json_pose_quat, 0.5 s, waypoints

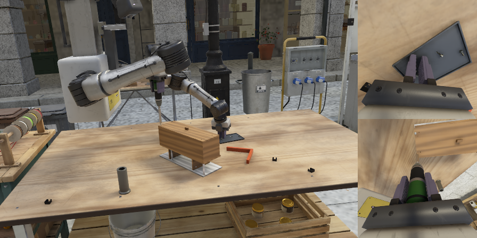R 295 21 340, 0 0 -100, 72 -69 0, 33. L 617 208 19, 11 22 -97, 90 -43 0, 10. Base. Camera 434 -1362 629, -3 95 -30, 100 2 -6
{"right": {"position": [0.295, 0.021, 0.340], "rotation": [0.002, 0.920, 0.391, 0.001], "gripper": 0.033}, "left": {"position": [0.617, 0.208, 0.019], "rotation": [0.066, -0.838, -0.531, -0.107], "gripper": 0.010}, "base": [0.000, 0.000, 0.000]}

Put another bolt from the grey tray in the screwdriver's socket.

{"right": {"position": [0.295, 0.021, 0.341], "rotation": [0.003, 0.920, 0.391, 0.000], "gripper": 0.001}, "left": {"position": [0.617, 0.208, 0.017], "gripper": 0.000}, "base": [0.000, 0.000, -0.001]}
